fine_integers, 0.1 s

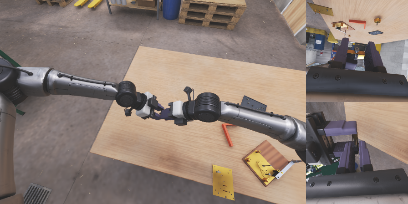R 436 -14 260, 6 70 -71, 10 -71 -69, 12. L 450 16 243, 0 -71 -71, 100 0 0, 33. Base. Head 8 60. Camera 226 10 722, 50 7 -87, 14 -99 0
43575,-1386,26030,-23628,-870,-1230,1243,44974,1626,24265,17642,17587,-7293,3350,0,0,0,1451,10454

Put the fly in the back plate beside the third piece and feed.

43608,-1423,26018,-23637,-872,-1232,186,44967,1628,24299,17640,17586,-7294,2809,0,3,-4,1445,10453
